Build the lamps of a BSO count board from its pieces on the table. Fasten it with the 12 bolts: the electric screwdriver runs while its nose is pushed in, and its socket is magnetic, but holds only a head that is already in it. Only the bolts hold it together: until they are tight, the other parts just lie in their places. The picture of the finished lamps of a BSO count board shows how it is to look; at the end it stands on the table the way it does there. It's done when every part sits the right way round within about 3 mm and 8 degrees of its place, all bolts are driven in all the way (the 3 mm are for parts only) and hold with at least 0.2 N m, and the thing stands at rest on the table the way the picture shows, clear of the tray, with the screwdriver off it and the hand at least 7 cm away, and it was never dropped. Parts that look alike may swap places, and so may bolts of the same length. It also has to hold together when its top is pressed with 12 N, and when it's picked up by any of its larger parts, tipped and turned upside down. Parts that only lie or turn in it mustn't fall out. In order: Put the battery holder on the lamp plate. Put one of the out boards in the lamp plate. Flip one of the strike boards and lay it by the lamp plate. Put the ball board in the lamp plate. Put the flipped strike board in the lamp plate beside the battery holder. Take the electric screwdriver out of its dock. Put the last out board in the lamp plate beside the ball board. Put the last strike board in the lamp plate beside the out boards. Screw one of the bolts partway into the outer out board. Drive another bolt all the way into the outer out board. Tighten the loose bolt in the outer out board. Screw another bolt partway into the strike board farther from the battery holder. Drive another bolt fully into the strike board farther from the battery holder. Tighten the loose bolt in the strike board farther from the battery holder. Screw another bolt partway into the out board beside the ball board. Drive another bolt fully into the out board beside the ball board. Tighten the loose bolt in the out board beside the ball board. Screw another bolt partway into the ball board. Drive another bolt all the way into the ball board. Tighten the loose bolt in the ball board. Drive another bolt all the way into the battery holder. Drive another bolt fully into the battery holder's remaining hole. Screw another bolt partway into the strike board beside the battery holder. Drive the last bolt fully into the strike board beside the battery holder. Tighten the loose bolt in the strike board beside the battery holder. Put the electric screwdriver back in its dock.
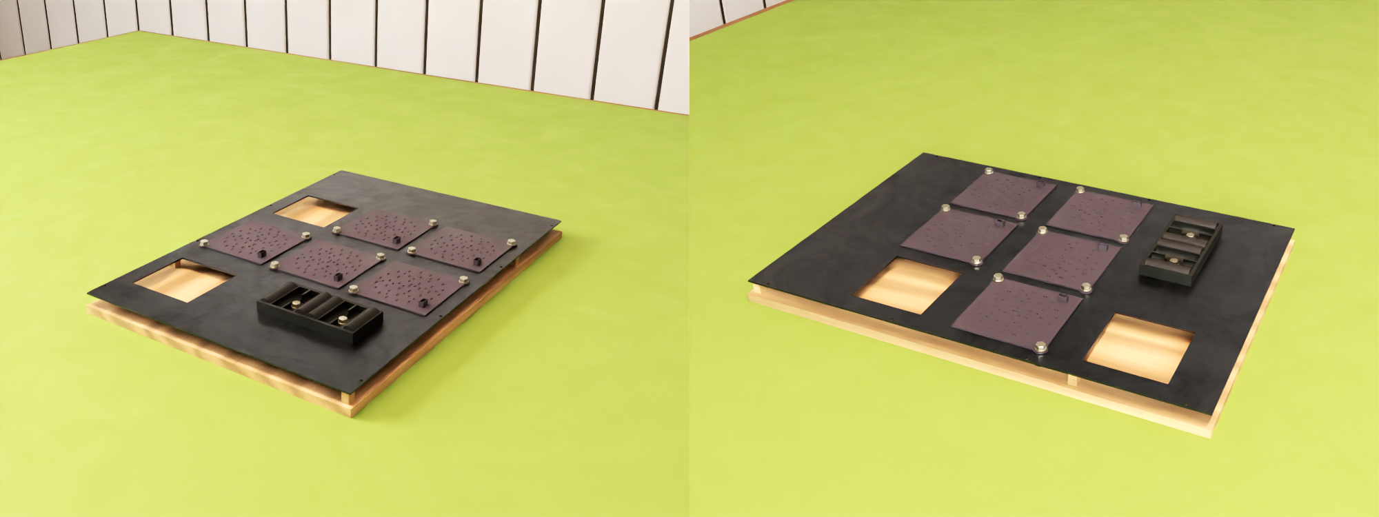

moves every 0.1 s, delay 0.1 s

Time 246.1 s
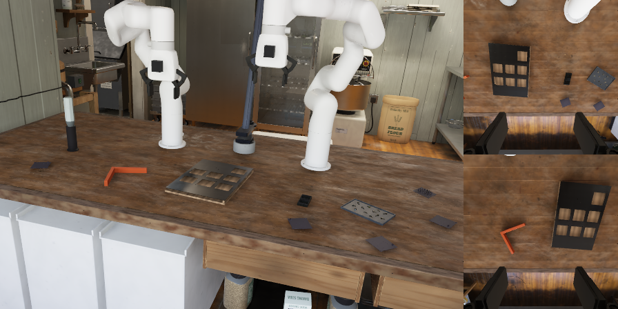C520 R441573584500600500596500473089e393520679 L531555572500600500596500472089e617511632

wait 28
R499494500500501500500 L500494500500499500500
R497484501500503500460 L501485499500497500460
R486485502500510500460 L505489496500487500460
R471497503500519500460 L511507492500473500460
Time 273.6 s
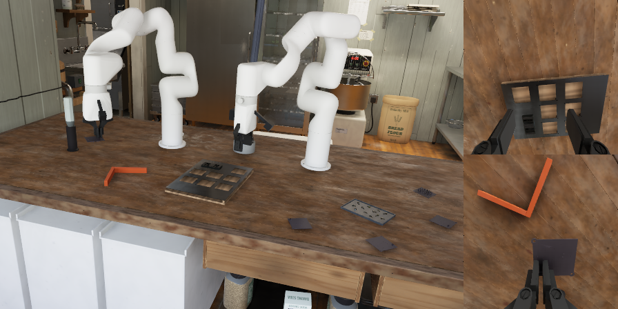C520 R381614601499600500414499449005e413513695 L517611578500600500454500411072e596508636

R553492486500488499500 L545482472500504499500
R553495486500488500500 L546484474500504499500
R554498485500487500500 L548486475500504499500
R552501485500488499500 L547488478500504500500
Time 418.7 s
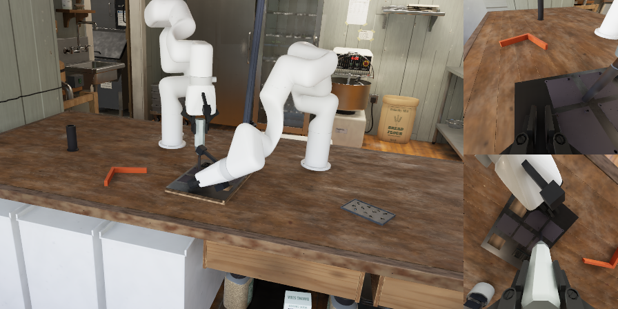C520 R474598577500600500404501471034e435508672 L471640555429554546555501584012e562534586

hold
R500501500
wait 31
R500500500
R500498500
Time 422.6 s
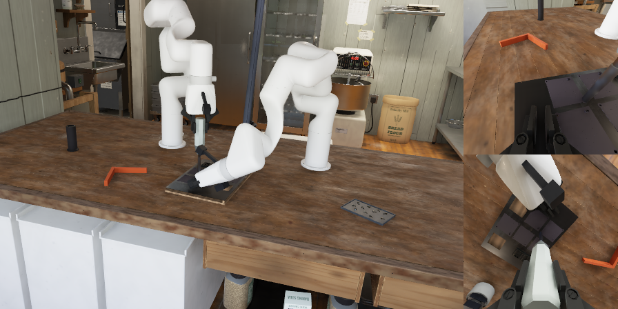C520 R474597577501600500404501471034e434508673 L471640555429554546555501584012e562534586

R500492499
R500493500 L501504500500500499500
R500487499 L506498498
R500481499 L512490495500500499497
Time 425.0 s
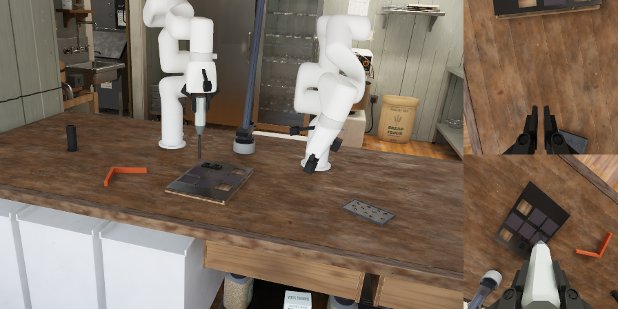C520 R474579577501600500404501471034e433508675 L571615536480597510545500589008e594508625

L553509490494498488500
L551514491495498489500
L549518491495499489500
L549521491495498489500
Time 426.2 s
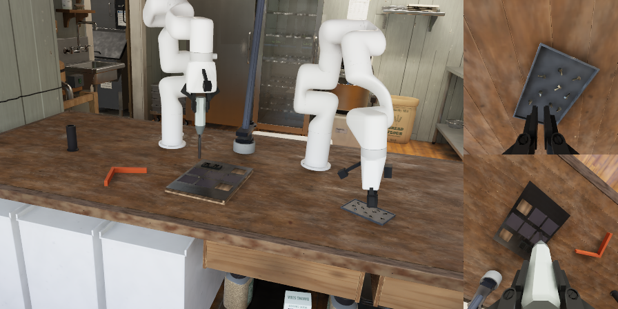C520 R474579577501600500404501471034e433508675 L617639527514599494540499592008e595512608

L500505500
hold
hold
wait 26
L499501500499501499500
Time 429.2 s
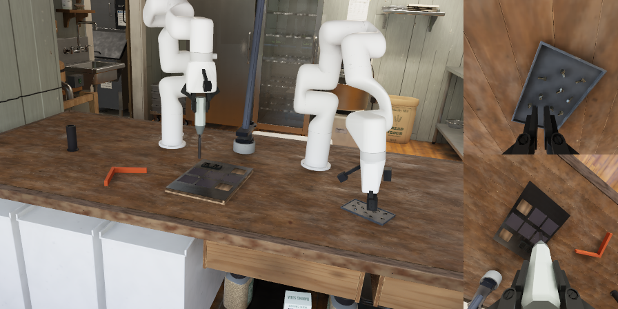C520 R474579577501600500404501471034e433508675 L617641527514599494540500592008e595512607

L498503500498503497500
L498504501498505495500
L499504500498505495500
L499503500498503496500
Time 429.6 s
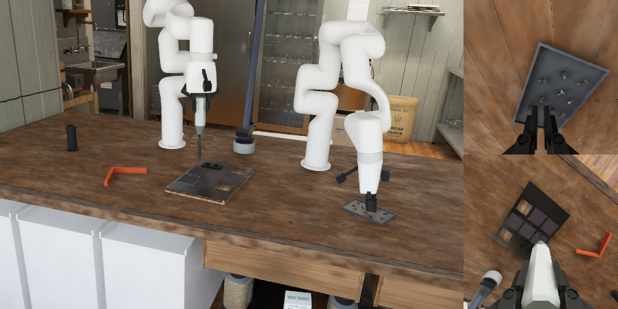C520 R474579577501600500404501471034e433508675 L617641527518598491544500590008e594512607

L499503500
L499503500
L500504501
L500503500
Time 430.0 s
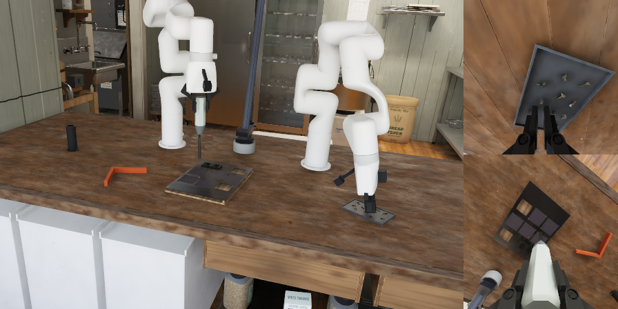C520 R474579577501600500404501471034e433508675 L616643527521597489546500589008e593513606

L501503501
L500502500
L500502500
L500502500
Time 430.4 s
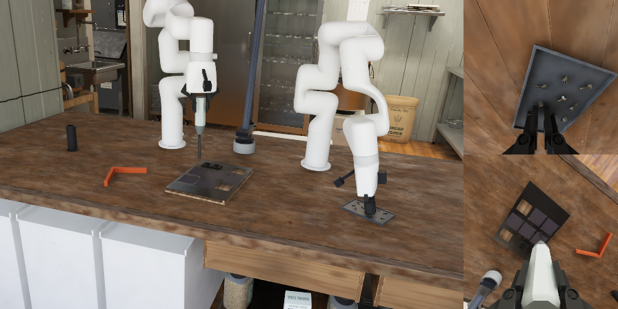C520 R474579577501600500404501471034e433508675 L616644528521597489546500589008e593513605

L500503500
L500500500
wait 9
L500501500
L500502500500501500495
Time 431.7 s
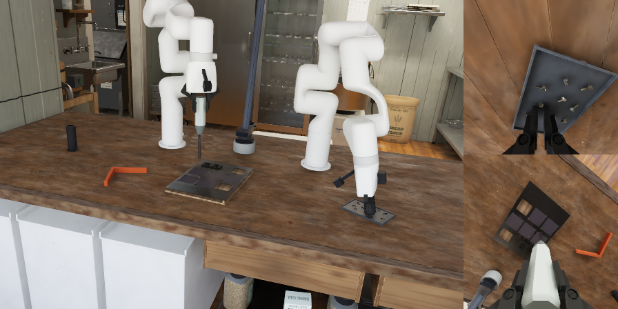C520 R474579577501600500404501471034e433508675 L616644528521597489546500589008e593513605

hold
hold
hold
L499499500
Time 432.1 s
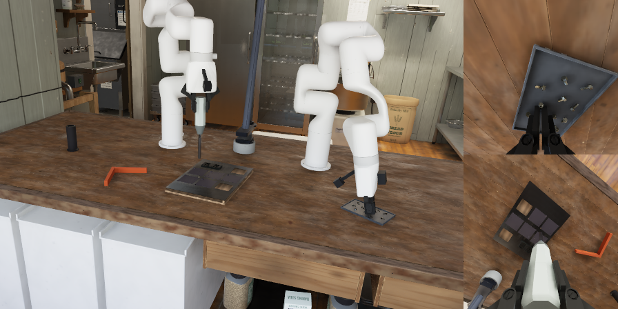C520 R474579577501600500404501471034e433508675 L616644527521597489547500588002e593513605

hold
L500502500
hold
hold
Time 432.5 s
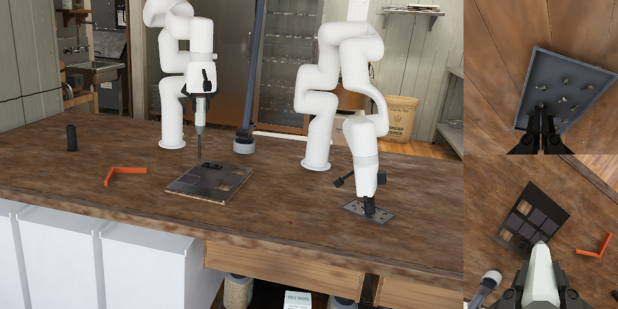C520 R474579577501600500404501471034e433508675 L616644527521597488547500588002e593513605

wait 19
R498499499 L500500500
R490499497 L498492501
R481499494 L495482502501500501500
R473498491 L488473502502500503500
R470498490 L479471504503500505500
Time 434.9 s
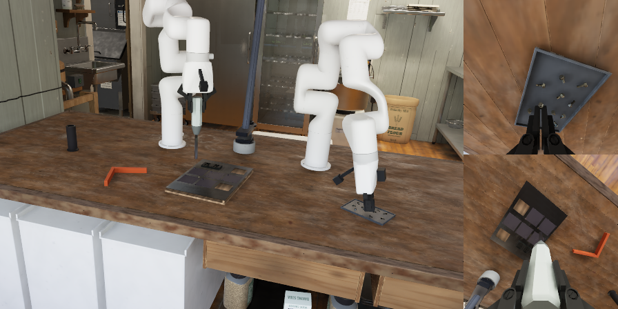C520 R468579575501600500404501471034e432508675 L615639528520597489547500588002e594511611

R471499491 L467469506504501507500
R478499494 L459470509505501509500
R486499496 L455471509505501510500
R492499497 L455474510506500510500
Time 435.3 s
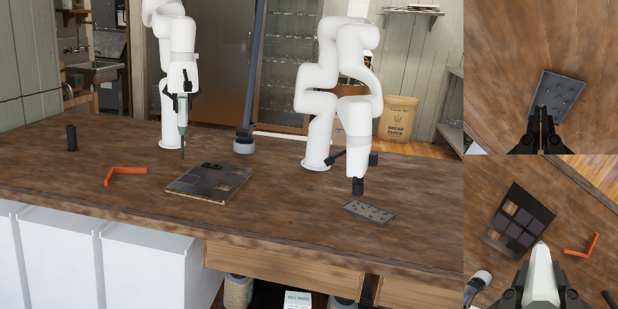C520 R457579571501600500404501471034e432508675 L600627531509599495548500588002e595508623

R496499499 L451477511507501511500
L450481511507501511500
L449485511506501511500
R500499500 L447488511507501512500
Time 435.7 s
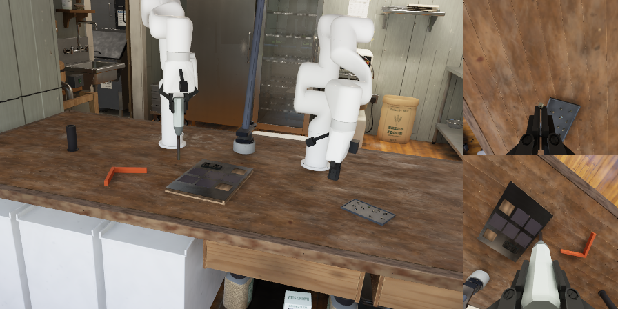C520 R455579571501600500404501471034e432508675 L579617536494600503549500587002e595508628

L447492512507501512500
L448496512507501512500
L449500512507501512500
L447500512507501513500
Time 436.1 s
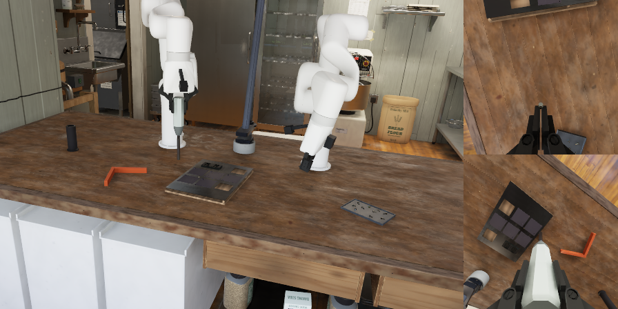C520 R455579571501600500404501471034e432508675 L557614541477596513550500587002e593508625

L446499512507501513500
L448500511507501512500
L446500512507501512500
L449500512507500512500
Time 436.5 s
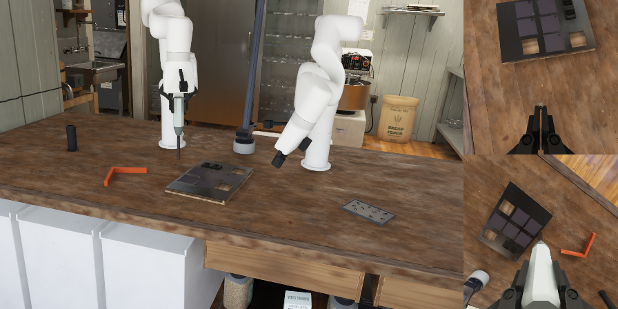C520 R455579571501600500404501471034e432508675 L534614547461589524552500586002e588509620

L448500512507501512500
L449501512507501512500
L447504512507501512500
L449508512506500511500
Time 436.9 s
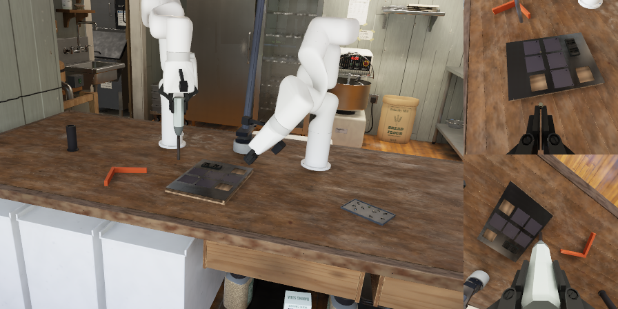C520 R455579571501600500404501471034e432508675 L511614552447578533553500585002e582511612

L450513512507500511500
L451516511507500512500
L452520510506500511500
L453522510506500511500
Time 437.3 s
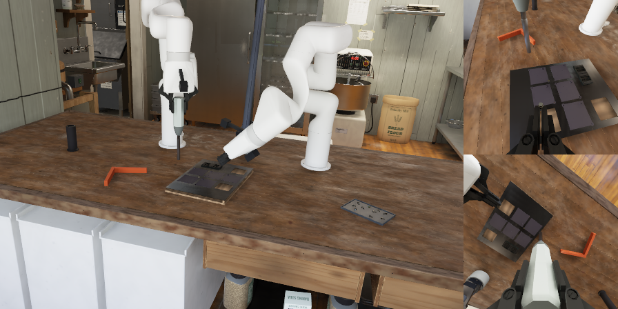C520 R455579571501600500404501471034e432508675 L490620557436565541554499584002e573518602

L456523511506500510500
L458525510506500509500e475525477
L463520510504500508500
L471516509502500506500
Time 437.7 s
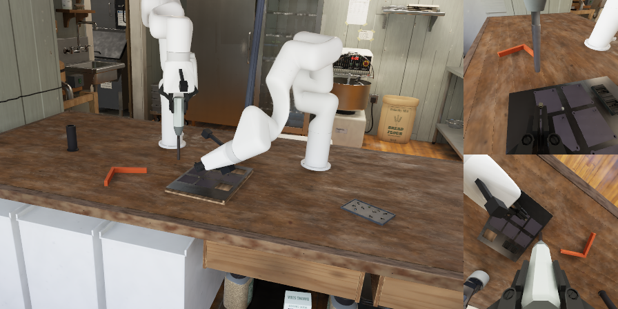C520 R455579571501600500404501471034e432508675 L470629562428551548555499583002e563528592

L477510508501499503500
L479505509501499502500
L486502507
L492501504
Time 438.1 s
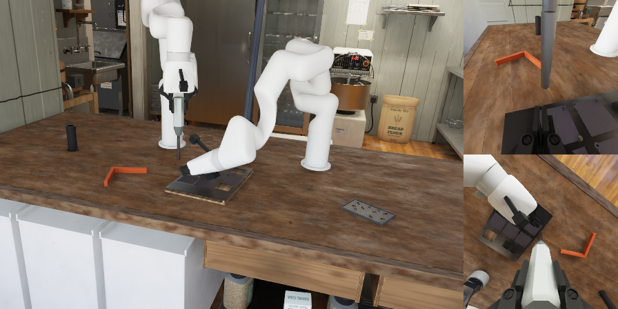C520 R455579571501600500404501471034e432508675 L461633565426547549555500584002e560531590

L496500503500500500500
hold
hold
L500500500
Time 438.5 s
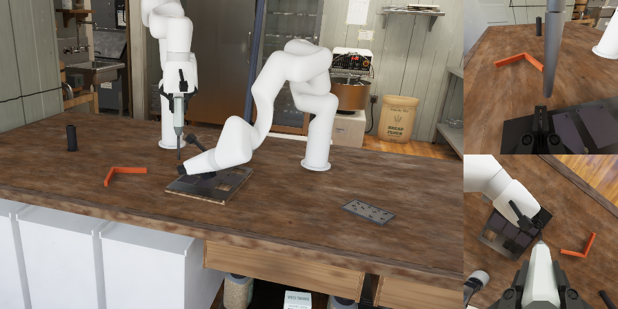C520 R455579571501600500404501471034e432508675 L459633566426547548555500584002e559532590

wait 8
R500501498
R500506494
R500508493
R500506495
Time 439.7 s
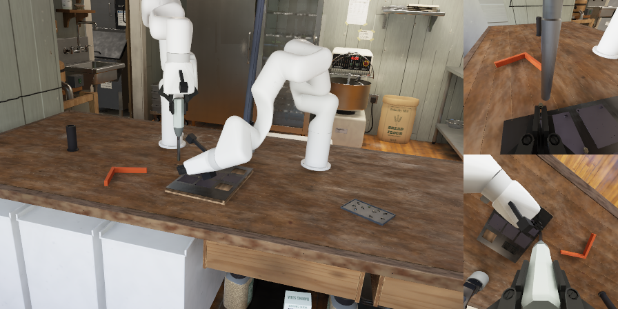C520 R456581569501600500404501471034e433508673 L459633566426547548555500584002e559532590

R500503497 L500499500
R500502499
R500501500
hold
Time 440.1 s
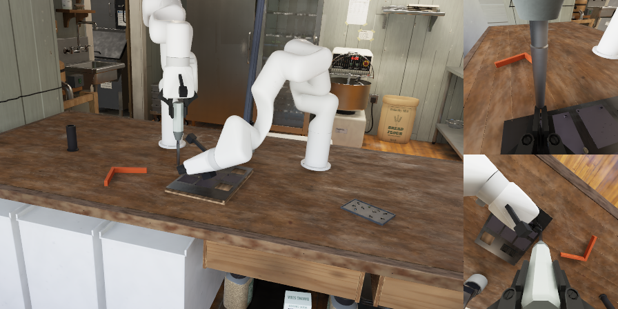C520 R455583568501600500404501471034e433508672 L459633566426547548554500584002e559532591

R500500500 L500500500
R501500500
hold
R501500501
R500500502
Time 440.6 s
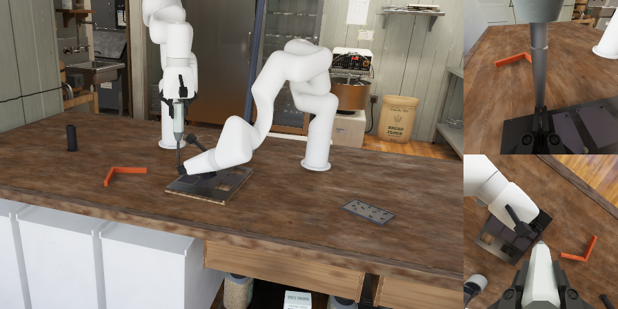C520 R456583568501600500404500471034e433508672 L459633566426547548555500584002e559532590

R499500502
hold
R498500500
R499500499
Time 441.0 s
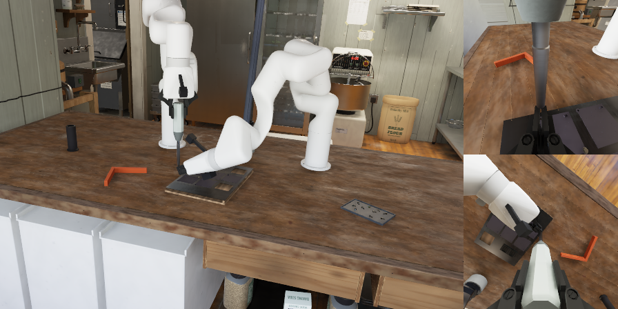C520 R455583569501600500404501471034e433508673 L459633567426547548555500584002e559532591

R500500498
R501500498
R502499499
R502499501
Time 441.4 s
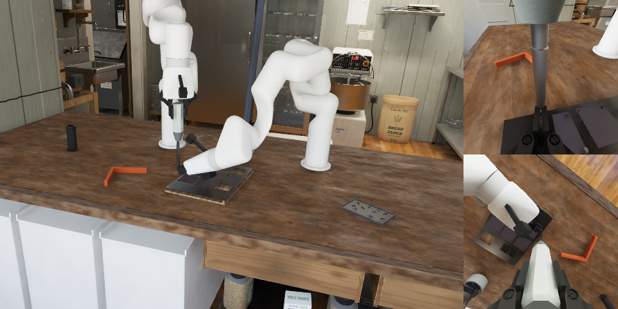C520 R455583568501600500404501471034e433508672 L459633566426547548554500584002e559532590

R501500501
R500500501
R499500500
hold
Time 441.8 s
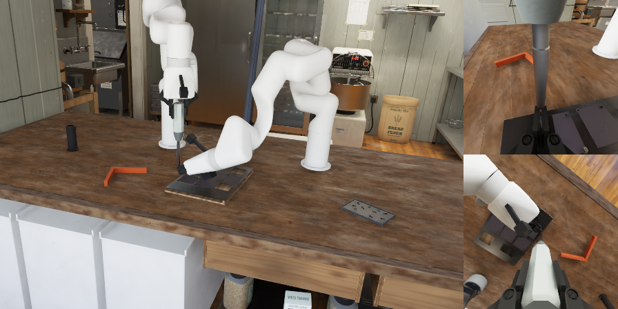C520 R456583569500600500404500471034e433508672 L459633566426547548555500584002e559532590

hold
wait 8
R500500500500501500500
R500499500500504500500
R500499500500509500500
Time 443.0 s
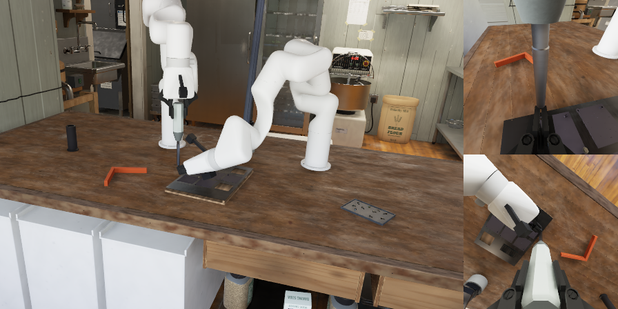C520 R456583568500600500404500473034e433508672 L459633567426547548555500584002e559532591

R500499500500514500500
R500500500500517500500
R500500500500518500500
R500500500500519500500
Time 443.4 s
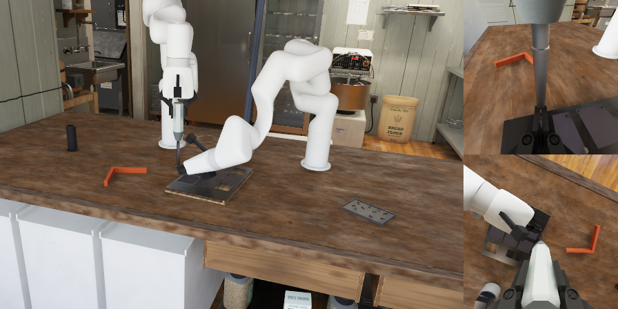C520 R456583568500600500400500497034e433508672 L459633566426547548555500584002e559532590

R500500500500519500500
R500500500500519500500
R500500500500519500500
R500500500500520500500
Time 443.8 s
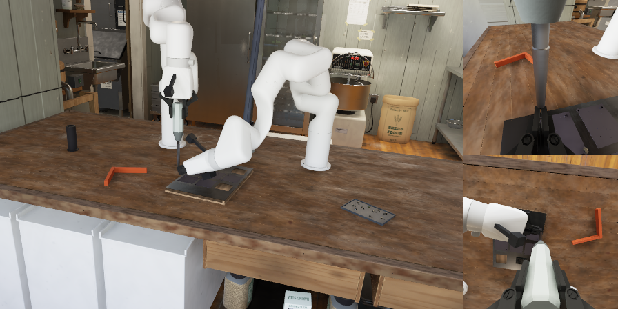C520 R456583569500600500403500526034e434508672 L459633566426547548555500584002e559532591

R500500500500520500500
R500500500500519500500
R500500500500518500500
R500500500499518500500
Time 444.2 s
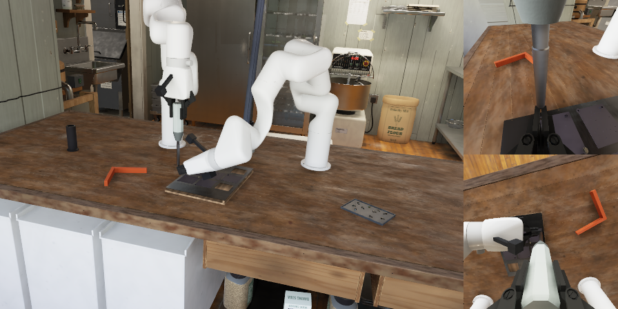C520 R455583569501600500415500553034e434508672 L459633566426547548555500584002e559532590

R500500500499517500500
R500499500500515500500
R500499499500513500500
R500500500500510500500
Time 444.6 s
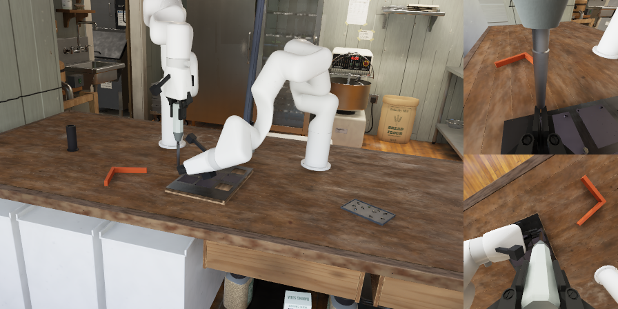C520 R456584569500600500430500572034e434508673 L459633566426547548555500584002e559532590

R500500500500506500500
R500500500500503500500
hold
hold
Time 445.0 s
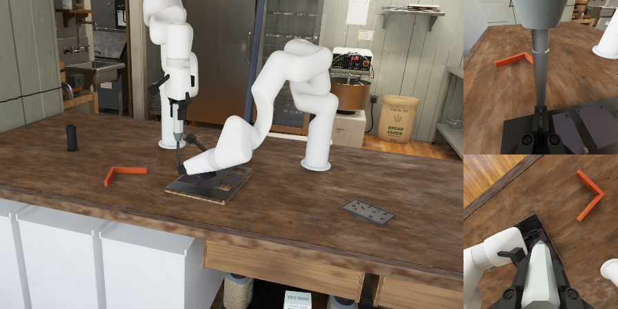C520 R455584569500600500435500576034e434508673 L459633566426547548554500584002e559532590

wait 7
L500500500500500500506
hold
hold
hold
hold
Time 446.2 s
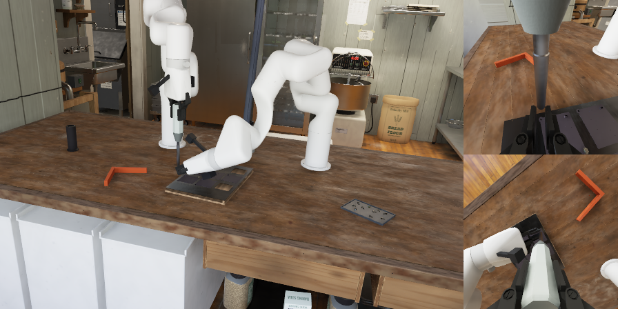C520 R455584569500600500435500576034e434508673 L459633566426547548555500584012e559532591

hold
hold
hold
hold
hold
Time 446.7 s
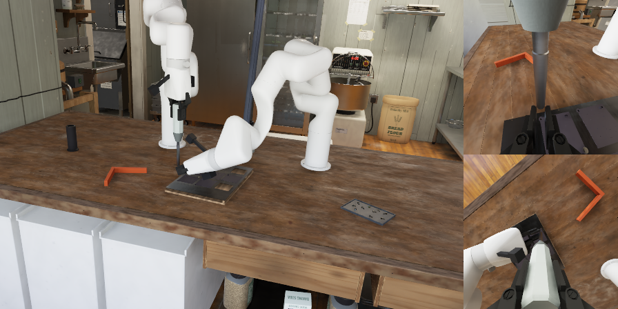C520 R455584569500600500435500576034e434508673 L459633566426547548554500584012e559532590

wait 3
L502500499
L508501494
L514503488500500499500
L517505483498500497500
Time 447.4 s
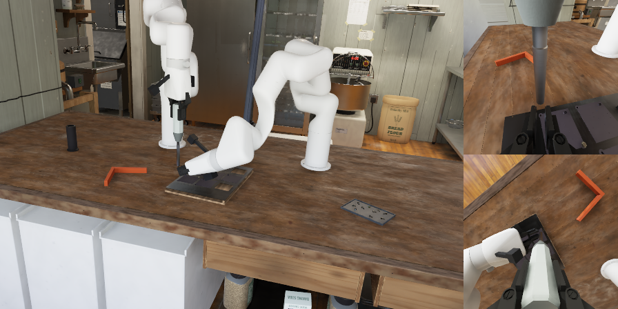C520 R455584569500600500435500576034e434508673 L461634565426547548554500584012e560531590

R500500500 L516507481497500496500
R500506500 L513508482497500495500
R500513500 L509511487498500496500
R500516501 L502509495498501498500
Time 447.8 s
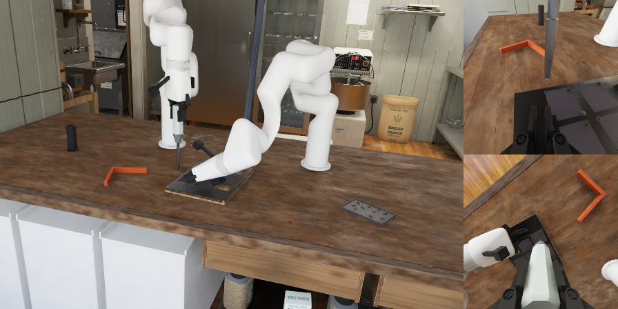C520 R455587569500600500435500576034e434508672 L468637557429553546555500584012e560532588

R500514500 L501507497
R500512500 L500503499
R500511500
R500507500
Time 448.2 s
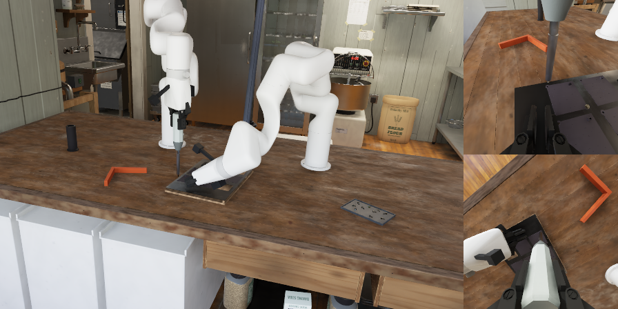C520 R455593569500600500435500576034e435508671 L468639556430555546555500584012e560533588

R500504500
R500501500
hold
hold
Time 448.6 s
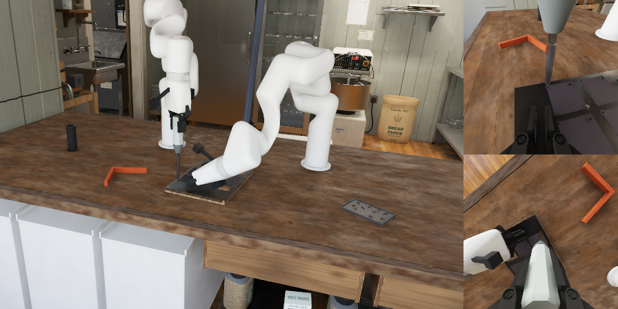C520 R455595569500600500435500576034e435508671 L468639556430555546555500584012e560533588

hold
hold
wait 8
R499501500 L500501500
R499502500 L500502500
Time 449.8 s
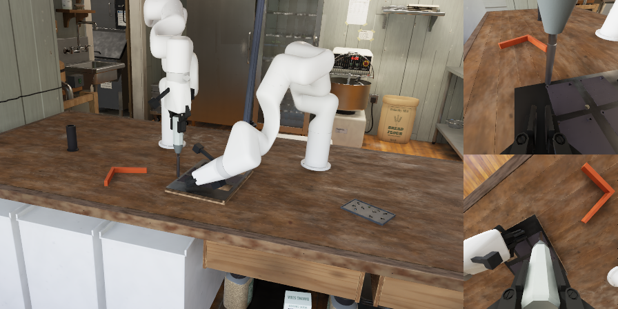C520 R455595569500600500435500576034e435508671 L468639556430555546555500584012e560533588

R499502501 L500502500
R500500500 L500502500
hold
L500502500
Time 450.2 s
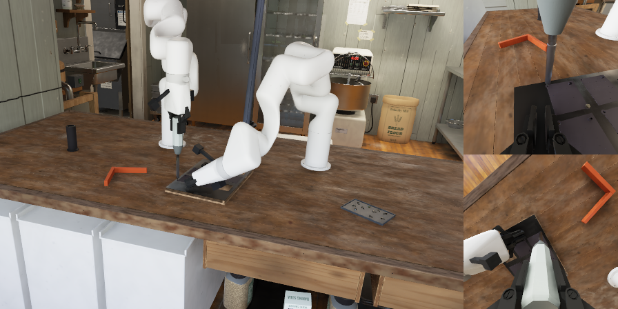C520 R455596569500600500435500576034e435508671 L468640556430555546555501584012e560534587

R500499500
L500503500
R500500500
hold
hold
L500504500
hold
R500500500
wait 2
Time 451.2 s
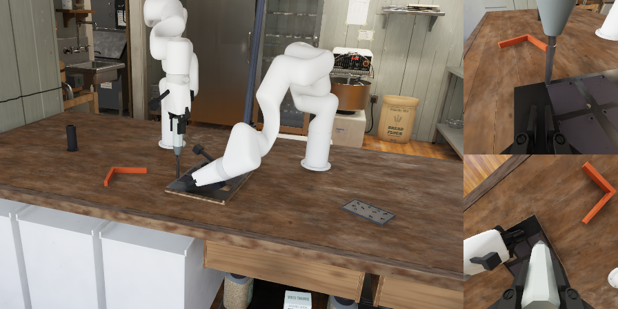C520 R455596569500600500435500576034e435508670 L468640556430554546555500583012e560534587

hold
hold
hold
hold
